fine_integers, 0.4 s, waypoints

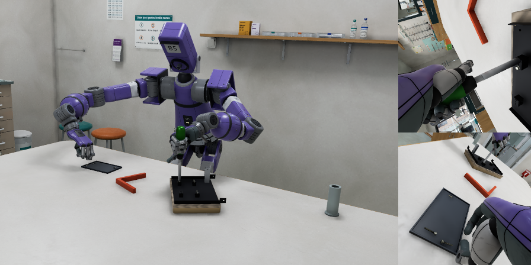R 615 -256 794, 0 0 -100, 24 97 0, 4, tips 17 33 106, 18 60 108, 6 43 74, -10 40 66. L 744 235 919, 88 34 -34, -32 94 11, 0, tips 66 -95 79, 21 -31 72, 5 -28 60, -10 -25 54. Base. Camera 2004 726 1324, -92 -31 -23, -33 94 4
61478,-25585,79368,3730,31189,-54,357,1742,3336,10611,1806,6045,10757,650,4342,7408,-989,4036,6610,74391,23481,91858,-2464,19178,3281,0,6554,-9530,7884,2105,-3086,7237,492,-2769,6027,-1043,-2523,5384,0,0,0

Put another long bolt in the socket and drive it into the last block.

61458,-25595,79382,3732,31188,-56,376,1730,3343,10631,1785,6025,10770,646,4353,7430,-987,4036,6620,74385,23474,92178,-2464,19158,3268,0,6469,-9547,7984,2171,-3111,6609,511,-3157,5875,-1139,-2890,5054,3,-3,0
